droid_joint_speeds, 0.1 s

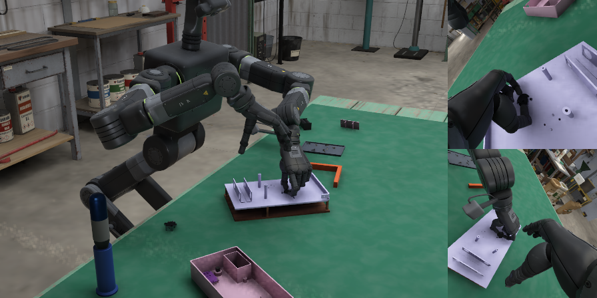R joints 89 74 -56 107 101 -76 -11, 475 -316 201, 0 0 -100, 71 71 0, 96, tips 15 -12 123, 21 106 124, 4 106 125, -13 107 122, -28 104 102. L joints 90 -7 -88 71 59 -57 40, 516 -229 38, -2 -5 -100, -70 72 -2, 13, tips 17 -28 106, 18 -66 108, 6 -45 63, -10 -43 56, -22 -42 51. Torso joints 179. Base. Camera 1040 -1515 719, -46 81 -37, 87 49 -1

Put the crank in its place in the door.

[0.00, 0.00, 0.00, 0.00, 0.00, 0.00, 0.00, 0.00, 0.000, 0.000, 0.000, 0.000, 0.000, 0.000, 0.000, 0.000, 0.000, 0.000, 0.000, 0.000, 0.000, 0.000, 0.000, 0.00, -0.02, 0.00, 0.00, -0.01, -0.01, 0.02, 1.00, 0.000, 0.000, 0.000, 0.000, 0.000, 0.000, 0.000, 0.000, 0.000, 0.000, 0.000, 0.000, 0.000, 0.000, 0.000, 0.000, 0.000, 0.000, 0.00]
